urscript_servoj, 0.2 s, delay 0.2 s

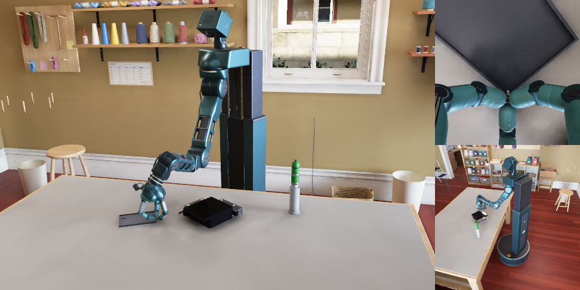R joints -21 29 84 -24 -80 -144, 568 137 775, 0 0 -100, -95 31 0, 7, tips 0 -11 137, 10 6 136, -10 6 137. Torso joints 586. Base. Camera 1427 1352 1548, -68 -67 -30, -70 71 -3
servoj([-0.3611, 0.5007, 1.4625, -0.4212, -1.3992, -2.5151])
rq_move(244)
set_thumb([0.000, -0.011, 0.137])
set_index([0.010, 0.006, 0.136])
set_middle([-0.010, 0.006, 0.137])
set_torso([0.586])
set_base([0.000, 0.000, 0.0000])

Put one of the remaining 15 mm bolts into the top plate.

servoj([-0.3611, 0.4985, 1.4543, -0.4220, -1.3898, -2.5108])
rq_move(243)
set_base([0.000, 0.000, -0.0004])
